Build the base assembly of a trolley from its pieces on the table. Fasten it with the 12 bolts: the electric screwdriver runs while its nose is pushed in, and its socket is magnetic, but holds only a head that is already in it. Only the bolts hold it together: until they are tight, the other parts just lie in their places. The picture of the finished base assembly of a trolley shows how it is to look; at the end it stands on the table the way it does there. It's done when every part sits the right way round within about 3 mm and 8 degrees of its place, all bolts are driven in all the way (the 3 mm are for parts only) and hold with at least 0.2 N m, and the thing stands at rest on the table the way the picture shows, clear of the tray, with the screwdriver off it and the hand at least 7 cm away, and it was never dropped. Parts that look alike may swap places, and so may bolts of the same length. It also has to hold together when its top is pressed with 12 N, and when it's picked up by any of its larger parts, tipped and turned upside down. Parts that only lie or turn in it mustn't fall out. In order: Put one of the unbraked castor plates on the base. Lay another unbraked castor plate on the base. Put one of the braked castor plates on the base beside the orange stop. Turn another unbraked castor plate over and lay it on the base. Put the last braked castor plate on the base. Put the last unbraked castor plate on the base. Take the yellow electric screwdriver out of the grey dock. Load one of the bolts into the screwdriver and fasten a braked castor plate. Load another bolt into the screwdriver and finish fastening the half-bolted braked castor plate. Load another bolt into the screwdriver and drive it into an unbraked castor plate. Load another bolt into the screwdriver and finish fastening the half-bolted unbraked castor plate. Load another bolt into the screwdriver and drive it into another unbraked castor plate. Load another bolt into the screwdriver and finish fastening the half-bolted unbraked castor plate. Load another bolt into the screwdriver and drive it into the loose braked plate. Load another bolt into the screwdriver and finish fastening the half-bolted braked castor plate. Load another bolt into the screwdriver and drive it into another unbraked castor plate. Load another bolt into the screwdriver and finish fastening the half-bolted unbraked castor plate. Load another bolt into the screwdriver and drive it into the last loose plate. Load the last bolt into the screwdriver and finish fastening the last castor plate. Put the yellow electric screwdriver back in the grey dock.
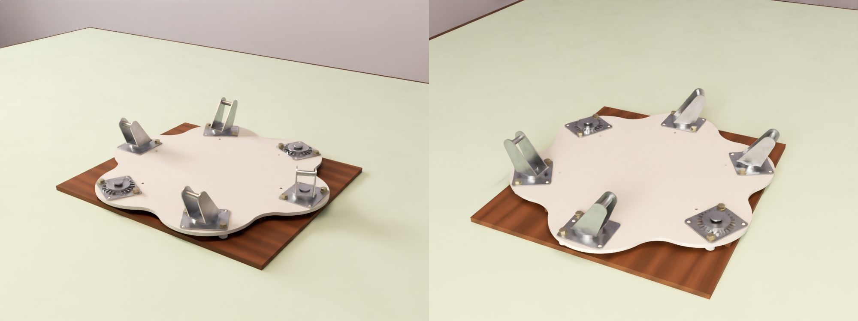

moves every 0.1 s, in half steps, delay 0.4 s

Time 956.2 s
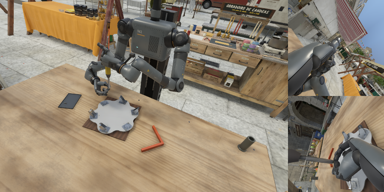C539 R461638428596489474480539410000t517540607i524553609m506544569r487542561e460638545 L456580444469487594594511533000t569406579i524465567m506466565r488469562e569627443

R499498498500484500500
R500498500500492500500t501503499i500495497
R501498502500506500500t501504498i500495496m500500499r500500499
R501500502500514500500t501503499i500496497
R501500502499516502500
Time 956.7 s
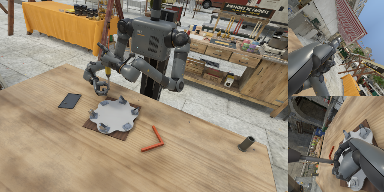C539 R461637429598489481487539409000t517540607i524553608m506544569r487542561e456638542 L456580444469487594594511533000t569406579i524465567m506466566r488469562e569627443

R501500502500516500500r500500501
R501502502500516500500m500500501
R501502502500516500500
R501500502500516500500e514498523
R502498501500512500500
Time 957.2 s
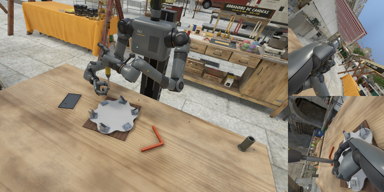C539 R461637429596490476481539410000t518540607i524553608m506544568r487542560e459638545 L456580444469487594594512533000t569406579i524465567m506466565r488469562e569627443

hold
hold
hold
hold
R499502502
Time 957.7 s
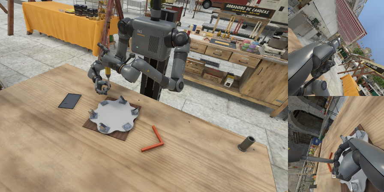C539 R461637429592490462469539413000t518540607i524553608m506544569r487542561e464638550 L457580444469486594594512533000t569406579i524465567m506466565r488469562e569627443

R499506502
R500508500
R500510500
R500510500
R502508501t500504498i500497499
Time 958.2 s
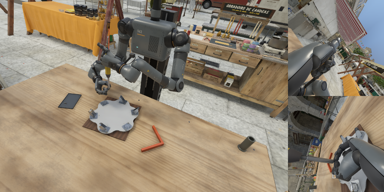C539 R461637429592489462469539413000t518540607i524553608m506544569r487542561e464638550 L456581444469486594594512533000t569406579i524465567m506466565r488469562e569627443

R502506501i500497499m500500499r500500499
R499504502t501504498m500500498
R500498500t501505498i500496498r500500498
Ri500495498m500500498r500500498
Rt501506497i500495497m500500498r500501498
